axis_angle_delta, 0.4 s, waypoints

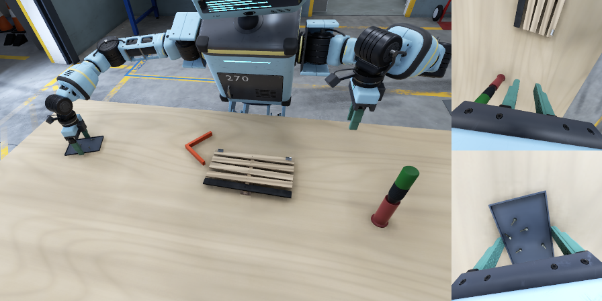R 399 -687 14, -1 0 -100, -94 -35 1, 96. L 431 341 282, 1 0 -100, -100 -3 -1, 30. Base. Camera 1065 166 767, -68 -21 -70, -23 97 -7

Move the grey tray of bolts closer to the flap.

right position: 0.1 0.8 5.8; rotation: 0.06 -1.00 0.01 0.5; gripper: 8.6
left position: 0.0 0.0 0.0; rotation: -0.89 -0.37 -0.25 0.2
base: 0.0 0.0 0.0
